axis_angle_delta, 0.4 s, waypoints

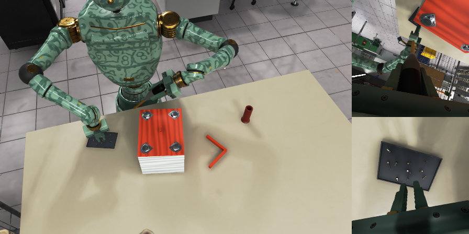R 485 -142 58, -1 0 -100, -34 94 0, 15. L 453 144 344, 8 -88 -46, 97 18 -18, 36. Base. Camera 1204 206 1219, -58 3 -82, 7 100 -2

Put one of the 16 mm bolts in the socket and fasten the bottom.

right position: -2.4 -0.5 -4.1; rotation: -0.20 -0.98 0.08 0.3; gripper: 1.3
left position: 0.0 0.0 0.1; rotation: -0.99 -0.14 0.04 0.1; gripper: 2.6
base: 0.0 0.0 0.0
